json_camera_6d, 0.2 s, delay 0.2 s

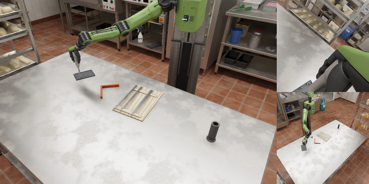R -449 -226 1476, -6 76 64, -85 -38 37, 21, tips 14 16 124, 23 52 125, 6 54 126, -10 43 56. Base. Camera 845, 0 -81 -59
{"arm": {"position": [-0.449, -0.226, 1.476], "rotation": [-0.523, 0.524, -0.672, -0.850, -0.376, 0.369], "gripper": 0.021, "thumb": [0.014, 0.016, 0.124], "index": [0.023, 0.052, 0.125], "middle": [0.006, 0.054, 0.126], "ring": [-0.010, 0.043, 0.056]}, "base": [0.000, 0.000, 0.000]}

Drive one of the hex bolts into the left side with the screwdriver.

{"arm": {"position": [-0.460, -0.221, 1.470], "rotation": [-0.455, 0.545, -0.704, -0.888, -0.337, 0.313], "gripper": 0.006, "thumb": [0.018, 0.037, 0.120], "index": [0.020, 0.039, 0.119], "middle": [0.006, 0.046, 0.121], "ring": [-0.010, 0.043, 0.056]}, "base": [0.000, 0.000, 0.000]}
